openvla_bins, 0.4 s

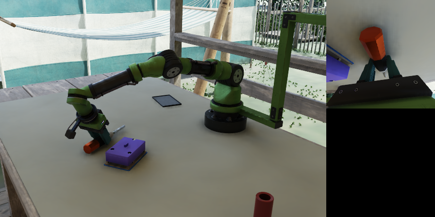R -218 109 1203, 23 66 72, -89 -17 43, 34. Camera 548, 1 -94 -35

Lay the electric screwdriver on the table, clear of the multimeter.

128 125 127 128 128 128 189
